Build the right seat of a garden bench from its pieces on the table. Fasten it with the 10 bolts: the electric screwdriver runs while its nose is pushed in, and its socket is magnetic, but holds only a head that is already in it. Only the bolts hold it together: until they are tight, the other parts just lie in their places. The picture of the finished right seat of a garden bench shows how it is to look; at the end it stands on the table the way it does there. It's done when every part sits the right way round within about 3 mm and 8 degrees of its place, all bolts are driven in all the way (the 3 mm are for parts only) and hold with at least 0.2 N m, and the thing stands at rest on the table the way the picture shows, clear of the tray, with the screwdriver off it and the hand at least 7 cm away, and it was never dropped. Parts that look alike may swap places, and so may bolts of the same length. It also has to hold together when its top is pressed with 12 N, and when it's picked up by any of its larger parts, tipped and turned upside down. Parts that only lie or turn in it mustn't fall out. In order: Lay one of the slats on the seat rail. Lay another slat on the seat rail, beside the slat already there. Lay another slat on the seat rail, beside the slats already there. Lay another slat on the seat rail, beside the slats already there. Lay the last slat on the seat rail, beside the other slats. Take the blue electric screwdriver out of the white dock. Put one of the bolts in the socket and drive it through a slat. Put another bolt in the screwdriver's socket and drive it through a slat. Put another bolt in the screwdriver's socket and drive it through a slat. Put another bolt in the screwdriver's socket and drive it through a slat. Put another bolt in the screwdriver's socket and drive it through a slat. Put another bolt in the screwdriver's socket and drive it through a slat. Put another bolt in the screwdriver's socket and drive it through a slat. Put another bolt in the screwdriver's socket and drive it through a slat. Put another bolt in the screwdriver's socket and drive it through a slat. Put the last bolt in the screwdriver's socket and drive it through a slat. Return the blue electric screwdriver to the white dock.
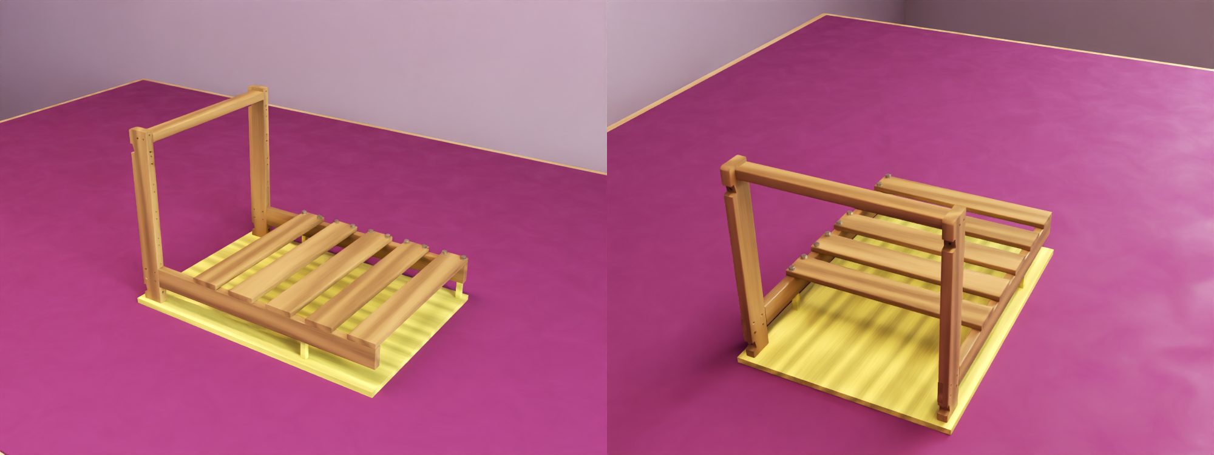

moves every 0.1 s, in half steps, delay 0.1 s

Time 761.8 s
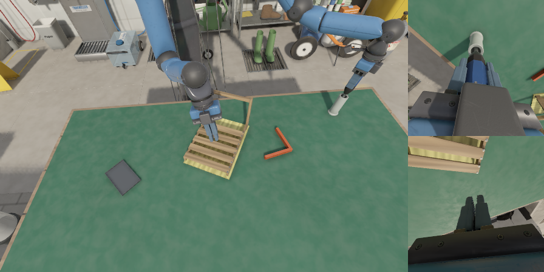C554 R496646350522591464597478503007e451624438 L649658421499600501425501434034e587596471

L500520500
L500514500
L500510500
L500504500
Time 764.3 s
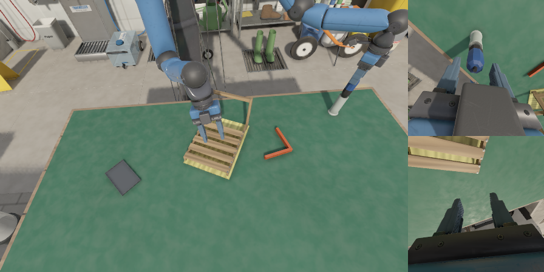C554 R496646350522591464597478503050e451624438 L649647421499600501425500433056e588595470

L502460501
L499476502
L499490502
hold
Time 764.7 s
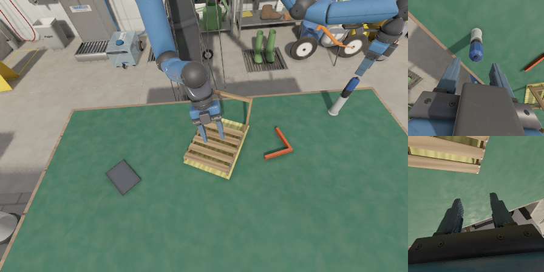C554 R496646350522591464597478503050e451624438 L649638421499600501425500433056e589593470

hold
hold
L500498500
hold
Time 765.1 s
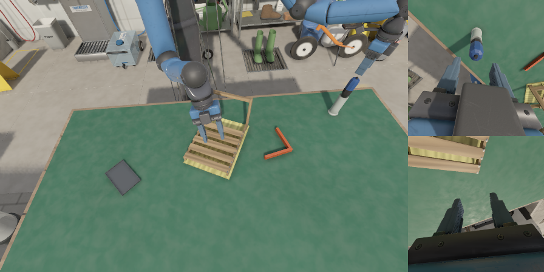C554 R496646350522591464597478503050e451624438 L649638421499600501425500433056e589593469

hold
hold
hold
hold
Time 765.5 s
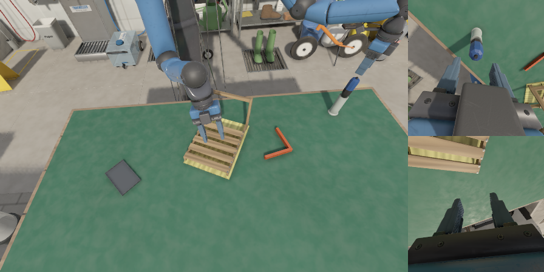C554 R496646350522591464597478503050e451624438 L650637421499600501425500433056e589593469

done
